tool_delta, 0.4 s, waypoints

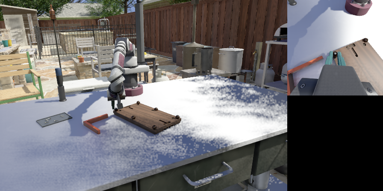R -153 392 1023, -14 75 65, 98 0 21, 15. Camera 444, -1 31 95, 100 3 0

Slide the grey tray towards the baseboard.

R511495488500498498500
